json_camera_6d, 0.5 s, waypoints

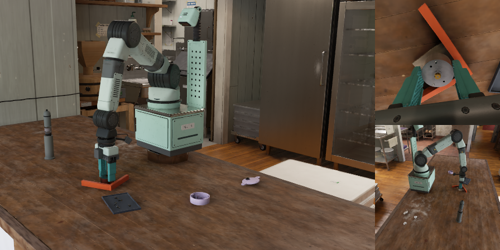R -307 195 1611, -2 97 23, 67 18 -72, 50. Camera 597, 1 -97 -23
{"arm": {"position": [-0.307, 0.195, 1.611], "rotation": [0.739, -0.138, 0.660, 0.674, 0.179, -0.717], "gripper": 0.050}}

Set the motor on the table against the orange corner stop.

{"arm": {"position": [-0.306, 0.196, 1.610], "rotation": [0.738, -0.138, 0.660, 0.675, 0.178, -0.717], "gripper": 0.066}}
